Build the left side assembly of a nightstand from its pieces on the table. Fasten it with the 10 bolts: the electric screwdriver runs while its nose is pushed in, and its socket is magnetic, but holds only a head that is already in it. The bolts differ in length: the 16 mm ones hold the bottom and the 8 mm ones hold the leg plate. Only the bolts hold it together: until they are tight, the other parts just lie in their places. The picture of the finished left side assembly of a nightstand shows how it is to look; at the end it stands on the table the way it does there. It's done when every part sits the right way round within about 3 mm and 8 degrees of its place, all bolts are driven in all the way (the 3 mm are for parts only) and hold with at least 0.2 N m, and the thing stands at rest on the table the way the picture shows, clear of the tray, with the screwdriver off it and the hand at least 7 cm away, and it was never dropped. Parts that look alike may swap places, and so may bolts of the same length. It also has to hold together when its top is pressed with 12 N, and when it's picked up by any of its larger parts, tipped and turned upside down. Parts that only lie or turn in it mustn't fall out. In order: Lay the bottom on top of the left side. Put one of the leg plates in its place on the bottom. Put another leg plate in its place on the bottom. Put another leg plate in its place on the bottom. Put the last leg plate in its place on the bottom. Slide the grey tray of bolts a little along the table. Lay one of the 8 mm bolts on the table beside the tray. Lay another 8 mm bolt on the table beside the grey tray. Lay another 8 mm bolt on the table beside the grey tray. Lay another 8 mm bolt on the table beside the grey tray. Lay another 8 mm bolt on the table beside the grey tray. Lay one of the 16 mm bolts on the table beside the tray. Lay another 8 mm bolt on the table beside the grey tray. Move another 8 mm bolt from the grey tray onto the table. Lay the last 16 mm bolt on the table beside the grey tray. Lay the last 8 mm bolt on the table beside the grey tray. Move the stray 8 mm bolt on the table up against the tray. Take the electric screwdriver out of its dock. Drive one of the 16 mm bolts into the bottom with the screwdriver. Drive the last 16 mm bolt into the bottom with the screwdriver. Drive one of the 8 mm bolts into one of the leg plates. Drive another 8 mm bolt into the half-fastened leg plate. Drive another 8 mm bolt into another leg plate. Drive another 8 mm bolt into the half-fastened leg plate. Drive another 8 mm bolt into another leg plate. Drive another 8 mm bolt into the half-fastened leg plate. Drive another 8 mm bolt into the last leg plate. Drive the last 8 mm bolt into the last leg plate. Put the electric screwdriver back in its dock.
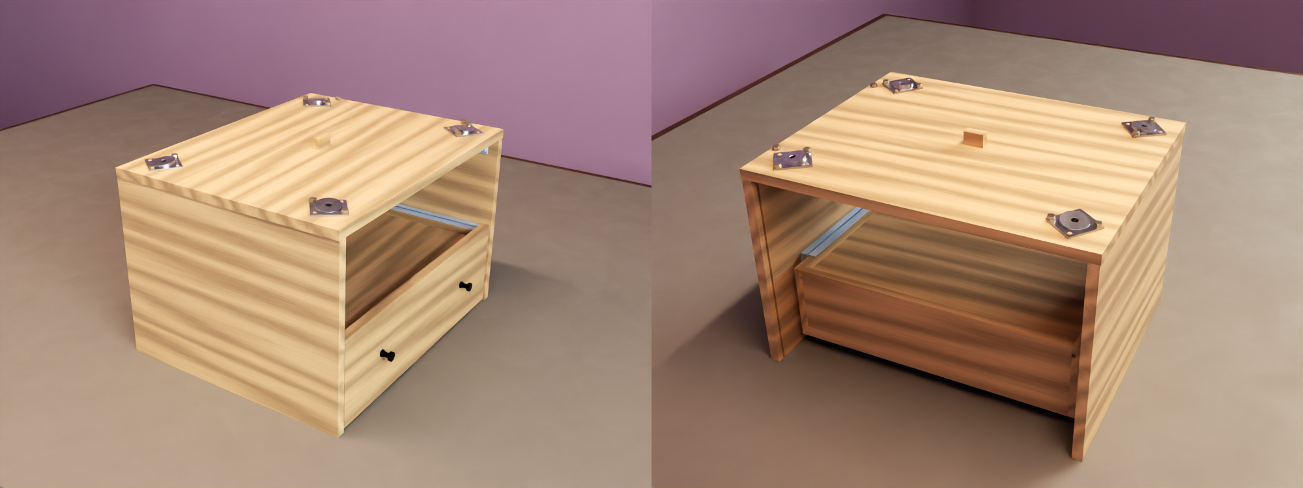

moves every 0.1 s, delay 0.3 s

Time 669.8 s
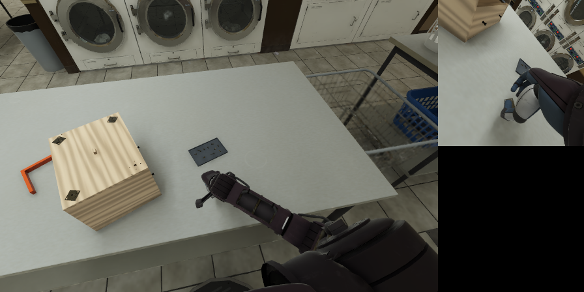C551 R489669337499600500458500591011t514522590i514556591m506536562r492534555l482533550e556619280 E474551

B485512500
hold
hold
hold
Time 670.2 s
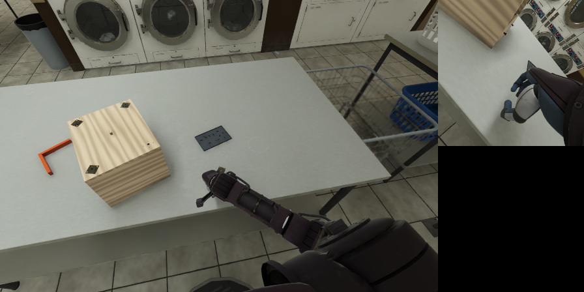C551 R490669339499600501458499591011t514522590i514556591m506536562r492534555l482533550e557619282 E474551

hold
hold
hold
hold
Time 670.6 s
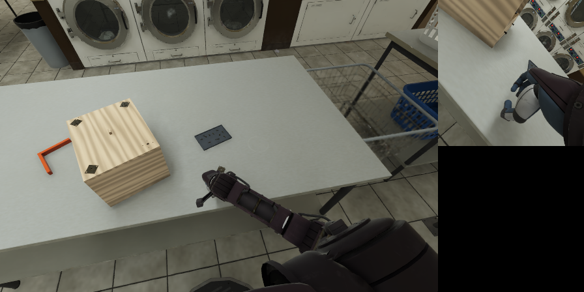C551 R490669338499600500458500591011t514522590i514556591m506536562r492534555l482533550e556619278 E474551

hold
hold
hold
hold
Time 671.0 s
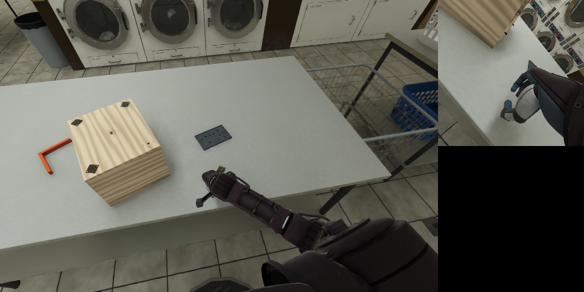C551 R490669338499600500458500591011t514522590i514556591m506536562r492534555l482533550e556619279 E474551

hold
R502501504500504500500
R507503516500514500500
R512505526500523500500
R513506529500526500500
R514506529500526499500
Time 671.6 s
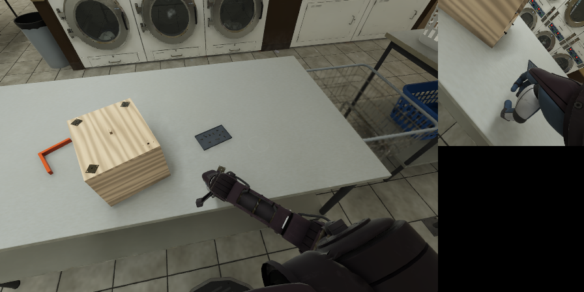C551 R490669338499600500460500592011t514522590i514556591m506536562r492534555l482533550e556619279 E474551

R514504530500527499500
R514503530501527499500
R514504530501527499500
R512506526500524499500
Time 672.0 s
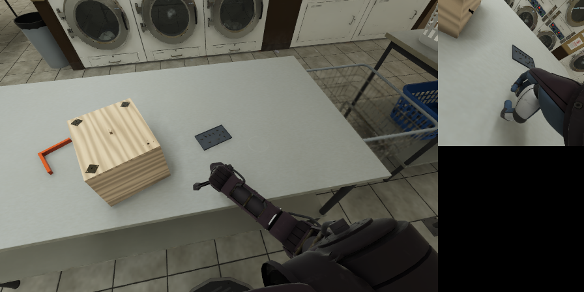C551 R496672350499600500493500600011t514522590i514556591m506536562r492534555l482533550e547621280 E474551

R507509517500517500500
R503509509501509499500
R501505503501504499500
hold
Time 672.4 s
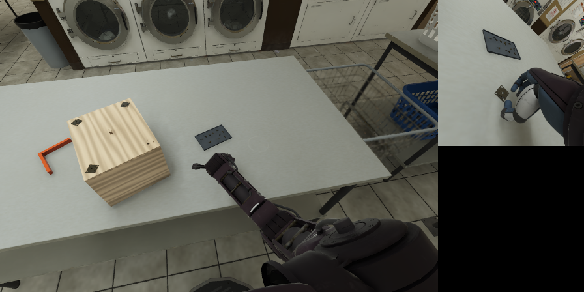C551 R502674363499600500530500595011t514522590i514556591m506536562r492534555l482533550e535620285 E474551

hold
hold
hold
hold
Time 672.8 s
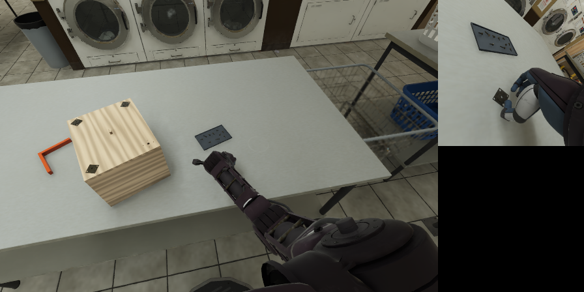C551 R503676365500600500538500592011t514522590i514556591m506536562r492534555l482533550e532619288 E474551

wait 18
R498501500
R497502501
R496503501
R496503501
R496504501
R497504500
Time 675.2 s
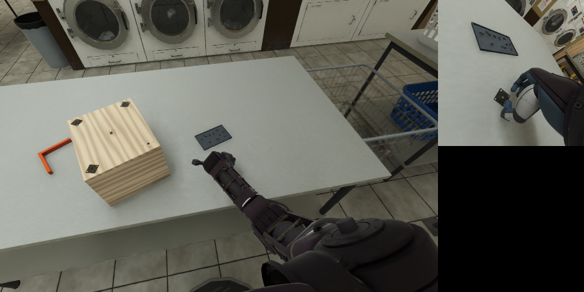C551 R502677366500600500538500592011t514522590i514556591m506536562r492534555l482533550e531618288 E474551

R498505500
R499504500
R499503500
R499502499
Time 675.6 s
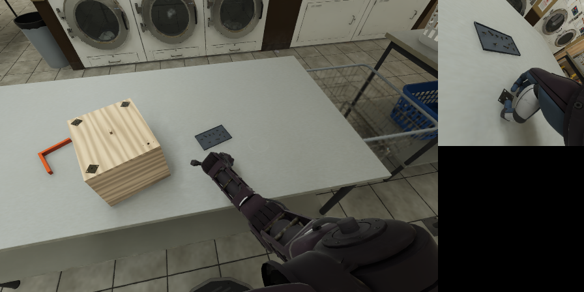C551 R501679366500600500538500592011t514522590i514556591m506536562r492534555l482533550e529618289 E474551

R499502499
R500502499
R499502499
R499502499
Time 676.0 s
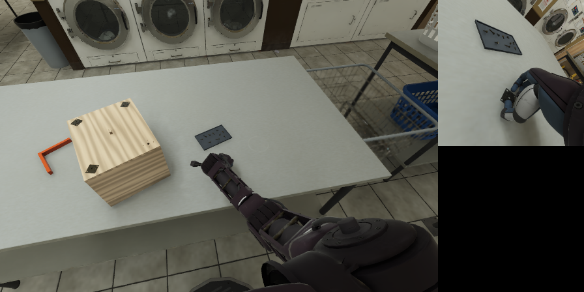C551 R501681366500600500538500592011t514522590i514556591m506536562r492534555l482533550e528618289 E474551

R499502500
R500503499
R500499499i500501501
hold
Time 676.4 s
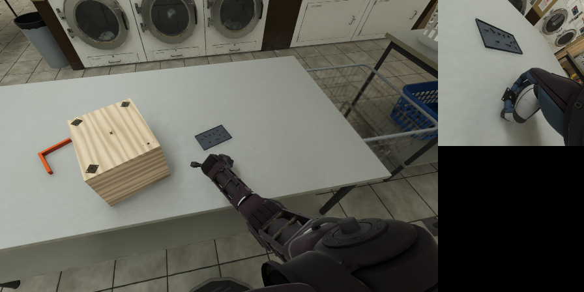C551 R500682366500600501538499592011t514522590i514556591m506536562r492534555l482533550e528617290 E474551

Ri500501501
hold
R499500499
hold
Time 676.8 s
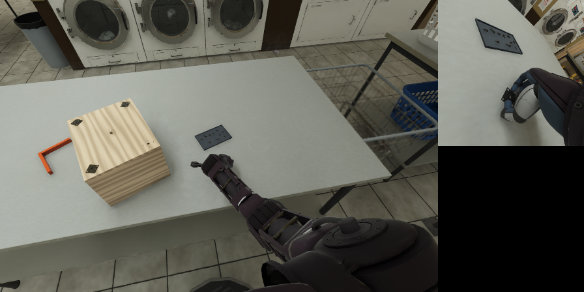C551 R501681366500600501538500592011t514522590i515557591m506536562r492534555l482533550e528618289 E474551

hold
Ri499501501
R499501500
R499502500t500502500i500498501
R500502499i500498500
Rt501506498i501495498m500500498r500501498l500500499
R500503499t501508497i501493497m500500497r500500497l500500498
Rl501500498
Rt501509497i501493497m500500497r500500498l501500498
Ri502492497r500500498l501500498
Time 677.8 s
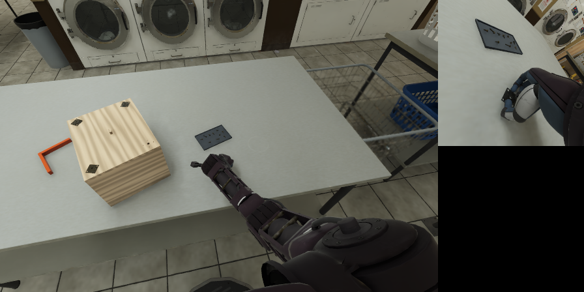C551 R501682366500600501538499592008t514524590i515554591m506536562r492534555l482533550e528617290 E474551

R499503499t501510497i502491497m500500497r500500498l500500498
Rt501510496r500500498l500500498
Rm500500497r500500498l500500498
Rr500500498
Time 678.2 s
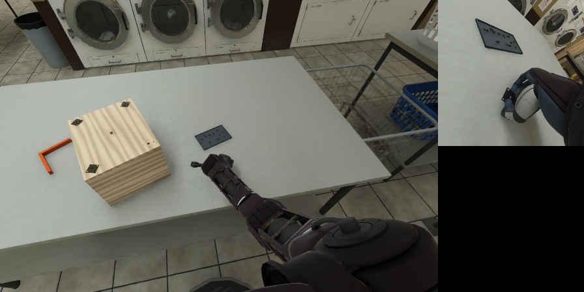C551 R501682367500600501538499592008t515524590i515554591m506536558r492534551l483533547e528617290 E474551

Rm500500498r500501498l500501499
Rm500501498l500501499
hold
Rm500501499r499501499l500501499
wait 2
R499502499r500501499
hold
Ri501491496
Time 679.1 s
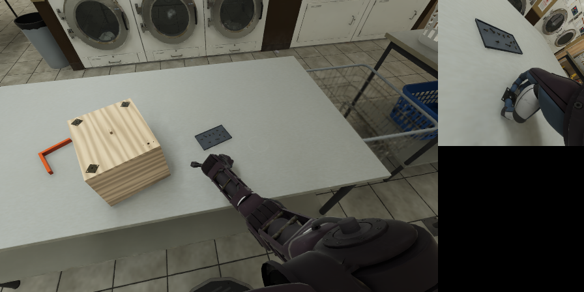C551 R500682367500600501538499592009t515524590i516554591m506538553r491535547l482535543e528617290 E474551

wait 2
Re484503490
R499501499
R500497499
R500494499500500500500e506501500
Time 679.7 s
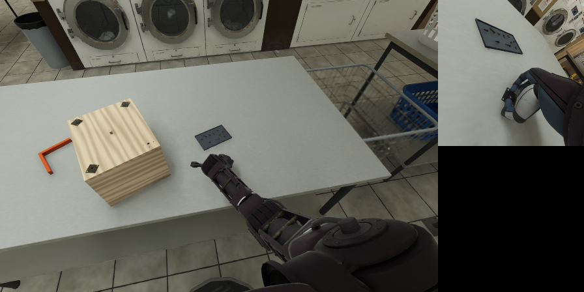C551 R500682367500600501538499592009t515524590i515554591m506538553r492536547l482535543e528617290 E474551

R500491500
R500492499e506500502
hold
R499498499
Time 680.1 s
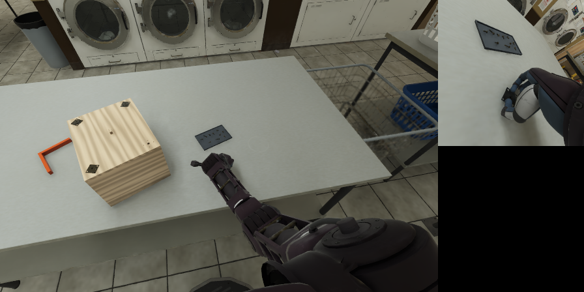C551 R501680366500600500538500592009t515525590i515554591m506538553r492536547l482535543e525618287 E474551

hold
hold
hold
hold
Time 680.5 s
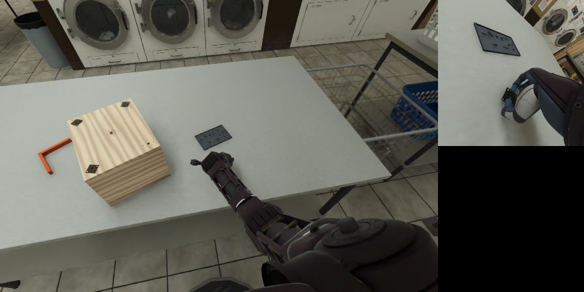C551 R501678366500600500538500592009t515525590i515554591m506538553r492536547l482535543e527618287 E474551

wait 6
Rt502510496
hold
hold
hold
Rt500510496
hold
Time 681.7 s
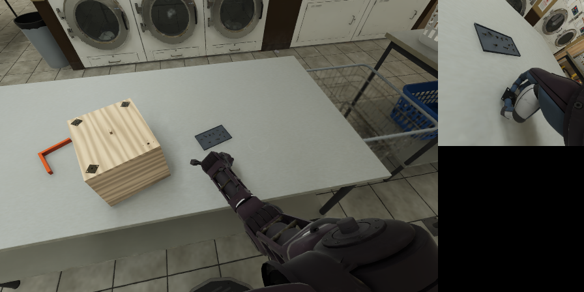C551 R500678366500600500538500592008t516525590i515554591m506538553r492536547l482535543e527618287 E474551

hold
hold
hold
hold
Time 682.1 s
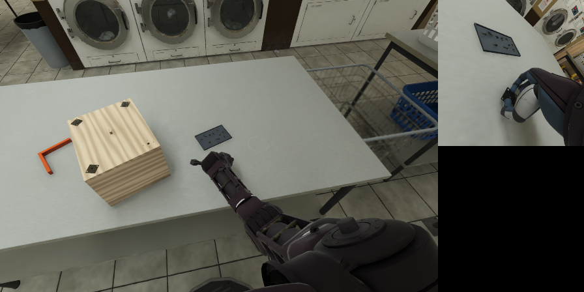C551 R500678366500600500538500592008t516525591i515554591m506538553r492536547l482535543e527618287 E474551

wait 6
R502494498504501503500e512503495
R505485496510501508500t500510495e528507488
R507479494513501512500e535508481
R507478493514501513500
R505478492515502513500
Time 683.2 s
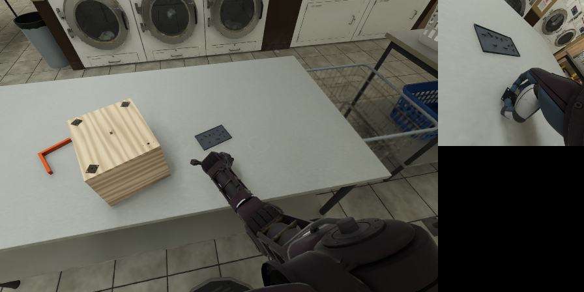C551 R501678366498600502539499592008t515525591i515554591m506538553r492536547l482535543e528619286 E474551

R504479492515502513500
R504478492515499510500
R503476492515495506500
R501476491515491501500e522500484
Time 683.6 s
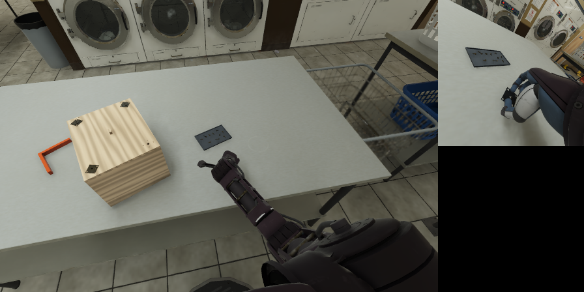C551 R503669364481596522542488590008t515525591i515554591m506538553r492536547l482535543e540622277 E474551

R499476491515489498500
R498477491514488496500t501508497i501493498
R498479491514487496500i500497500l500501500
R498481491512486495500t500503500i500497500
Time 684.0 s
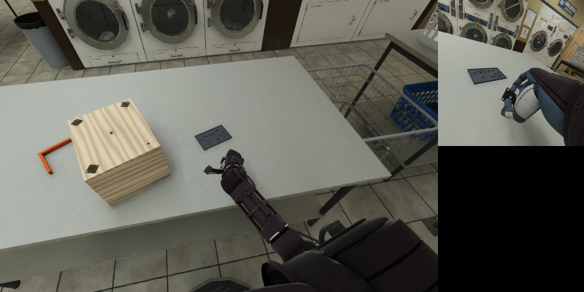C551 R504658362470587540538473588004t515528589i516551590m506538553r492536547l482535543e548623268 E474551

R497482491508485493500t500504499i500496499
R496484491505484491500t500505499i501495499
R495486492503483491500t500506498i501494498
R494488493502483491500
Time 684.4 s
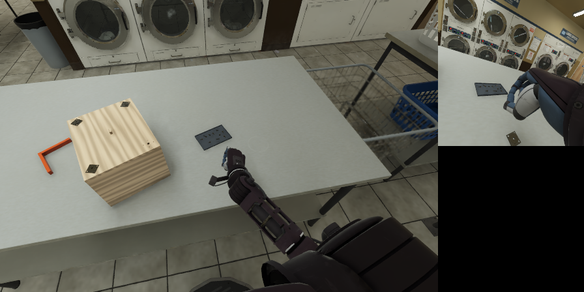C551 R503649358466580550519454587000t516535587i516545588m506538553r492536547l482535543e557622264 E474551

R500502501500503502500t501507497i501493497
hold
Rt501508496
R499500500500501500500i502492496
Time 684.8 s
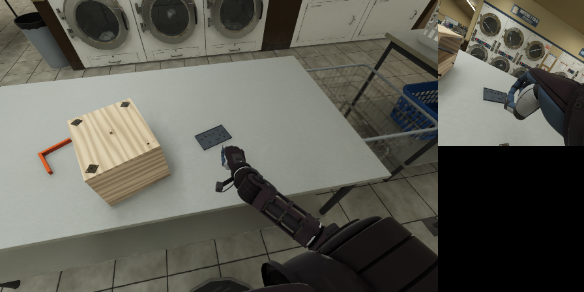C551 R501643354466582546492448585000t515535588i516545590m506538553r492536547l482536543e569616270 E474551

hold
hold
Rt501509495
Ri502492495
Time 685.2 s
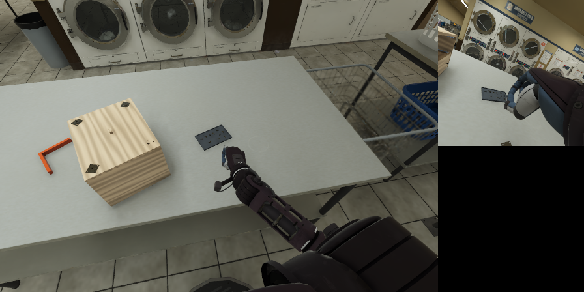C551 R502645356466580549502449586000t515535589i516544591m506538553r492536547l482536543e565619266 E474551

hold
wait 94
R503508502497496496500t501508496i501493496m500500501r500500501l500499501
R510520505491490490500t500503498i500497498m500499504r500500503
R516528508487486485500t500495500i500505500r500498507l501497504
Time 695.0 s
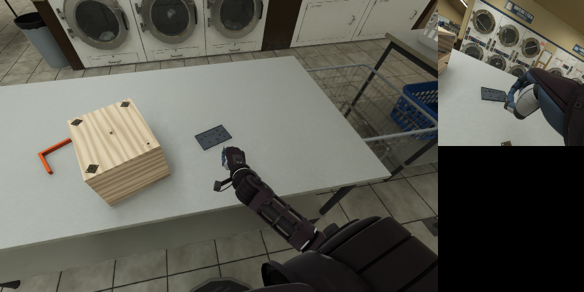C551 R502645356466580549503449586000t515535590i516544591m506538553r492536547l482536543e564619266 E474551

R519531508486484484500t500495501m500499508r500499504l500499504
R519531508486484484500t500491501i499509501l500499503
R518530507486485484500t500495501i499504501r500500502
R518530507486485484500t500493500i499506500l500500501
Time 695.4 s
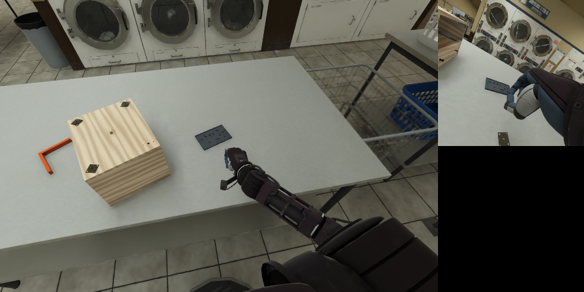C551 R506652357471589536486459590000t515535589i516545591m506537556r492535550l482534544e572612276 E474551

R518530506486484484500t500496500i500502500l501500501
R515527506489487487500t499496500i499504500r500500502l501500501
R510521504493493492500l500500501
R504514501496497496500l500500502
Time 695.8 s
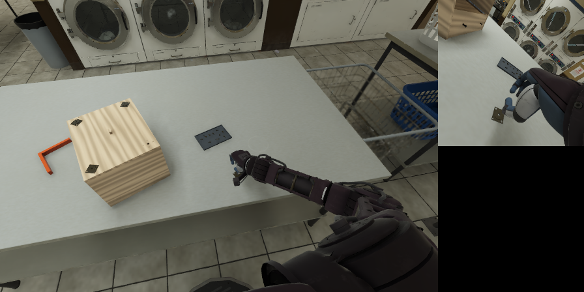C551 R514666359487598513459483590005t515526590i515553592m506536562r492534554l482533548e576600293 E474551

R500506499t500499500r500499500
R499501499
hold
hold
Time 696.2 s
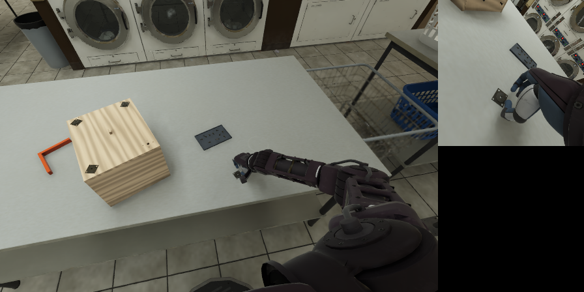C551 R519676361500600500447500585011t514523590i514557592m506536562r492534555l482533549e573596301 E474551

hold
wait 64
R498501498
R497503498
R496504497
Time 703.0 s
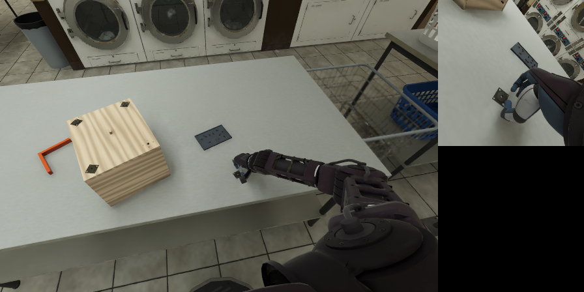C551 R519676361500600500447500585011t514522590i514557592m506536562r492533555l482533550e572596302 E474551

R496504497
R496504497
R497504498
R499505499
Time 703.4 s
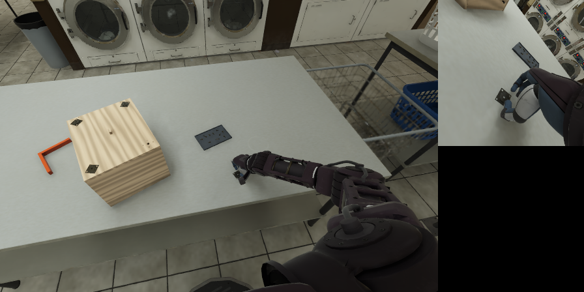C551 R518678360500600500447500585011t514522590i514557592m506536562r492533555l482533550e571597301 E474551

R499505499
R499503499
R500502499
R500502499
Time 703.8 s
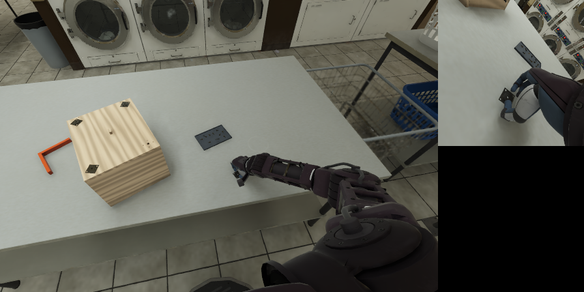C551 R518680360500600500447500585011t514522590i514557592m506536562r492533555l482533550e570598301 E474551

R500503499
hold
R499502499
R499503499
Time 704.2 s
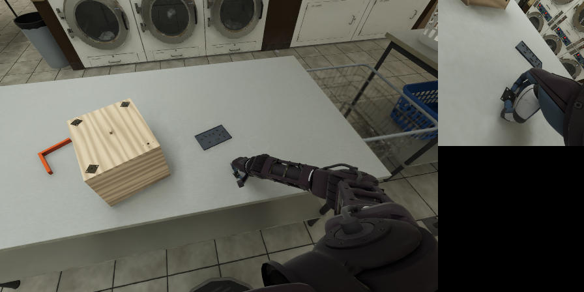C551 R518681360500600500447500585011t514522590i514557592m506536562r492533555l482533550e569599301 E474551

R500499499
R499499499
hold
hold
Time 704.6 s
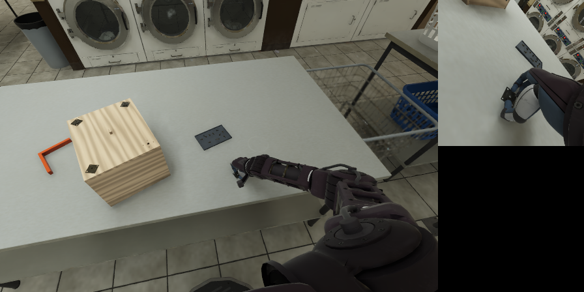C551 R518682360500600500447500585011t514522590i514556591m506536562r492533555l482533550e569599301 E474551

Ri500501501
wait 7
Ri499502500
hold
Ri499502501
R500499500500500501500
R500497500
hold
R500500500i500499499
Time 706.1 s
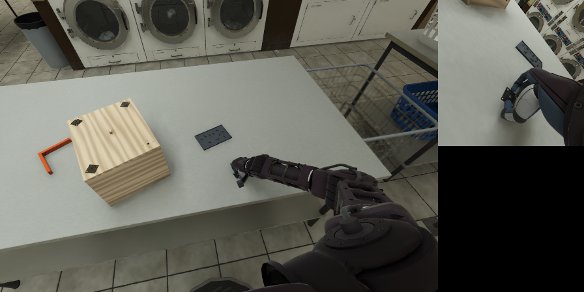C551 R517681360500600500447500585012t514522590i514557591m506536562r492533555l482533550e569599301 E474551

R500502499
R499502499
R499502499i500499500
R500503499
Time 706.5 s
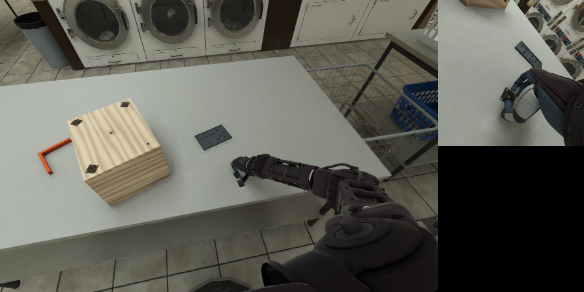C551 R518681360499600500447500585012t514522590i514558592m506536562r492533555l482533550e569599301 E474551

R499500499
hold
Ri500500501
R500500499
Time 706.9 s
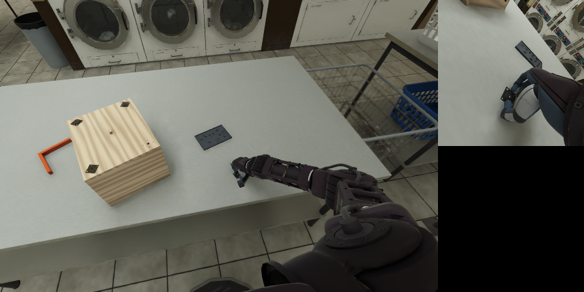C551 R518681360499600500447499585012t514522590i514557591m506536562r492533555l482533550e569599301 E474551

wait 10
Ri499501501
R500498500
R499497500
hold
R499499500500499500500i500500499
R499500499
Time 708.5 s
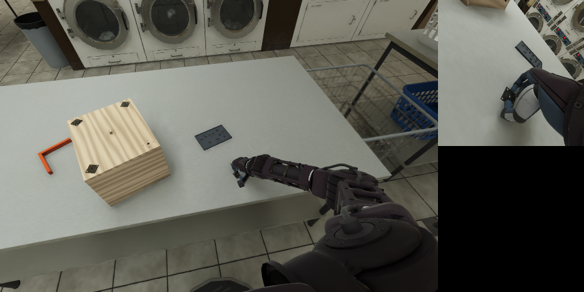C551 R518681360499600500447500585012t514522590i514557592m506536562r492533555l482533550e569599301 E474551

R500501499
R499502499
R499502499
R499502500
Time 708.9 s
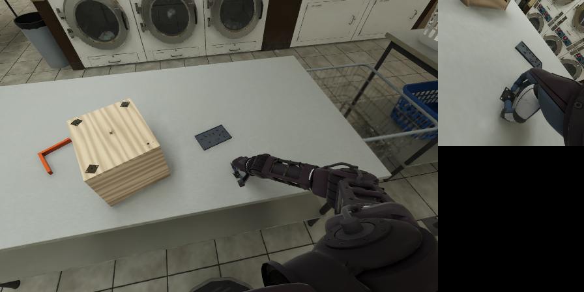C551 R518681360499600500446500584012t514522590i514557592m506536562r492533555l482533550e569598301 E474551

R499503500i500500501
R500499499
hold
hold
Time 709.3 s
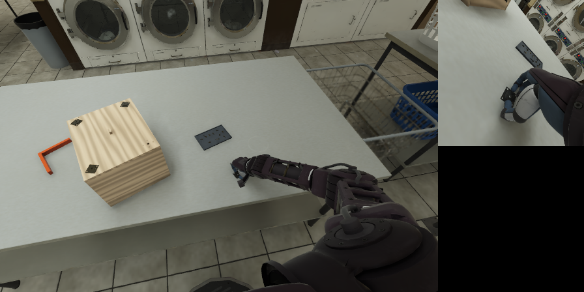C551 R518682360499600500446499584012t514522590i514557591m506536562r492533555l482533550e569599301 E474551

hold
hold
hold
hold
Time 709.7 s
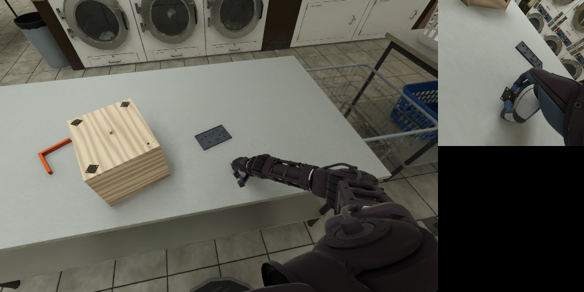C551 R518681360499600500446500584012t514522590i514557592m506536562r492533555l482533550e569599301 E474551

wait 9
Ri499501500
hold
hold
R499498500500501499500
Ri499501501
R498499500
R498501500i500499500
R499501500
R500502500
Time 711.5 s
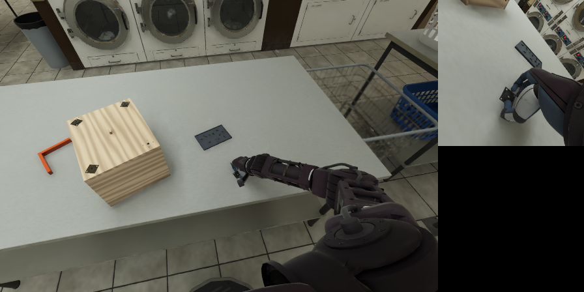C551 R518681360500600500447500585012t514522590i514558592m506536562r492533555l482533550e569599301 E474551

R500502499
R500503499
R500499499
hold
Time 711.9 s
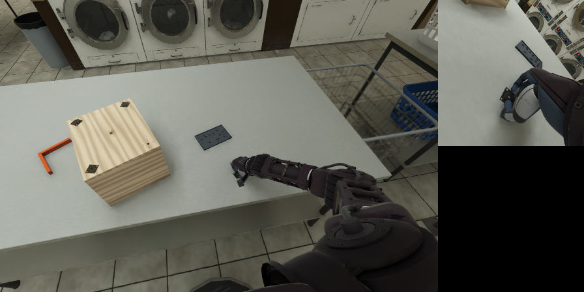C551 R518682360500600500447500584012t514522590i514557592m506536562r492533555l482533550e569599301 E474551

R499500500
hold
hold
hold
